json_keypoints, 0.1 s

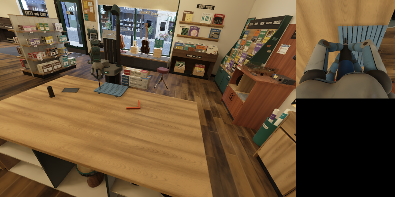R 516 213 179, -1 0 -100, -72 70 0, 25, tips 0 -23 156, 23 0 155, 0 22 156, -21 0 156. Base. Camera 1580 959 695, -84 -16 -51, -24 96 10
{"arm": {"points": [516.9, 213.2, 299.0, 532.6, 197.4, 178.9, 500.0, 229.0, 179.1], "thumb": [0.0, -22.8, 155.6], "index": [22.6, 0.0, 155.3], "middle": [0.0, 21.6, 156.3], "ring": [-21.5, 0.0, 156.2]}, "base": [0.0, 0.0, 0.000]}

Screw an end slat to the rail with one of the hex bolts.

{"arm": {"points": [517.0, 213.1, 299.4, 527.3, 202.6, 179.4, 505.4, 223.9, 179.5], "thumb": [1.0, -6.8, 146.8], "index": [-9.3, -2.0, 133.0], "middle": [4.0, -1.4, 143.3], "ring": [-0.4, -3.0, 144.2]}}
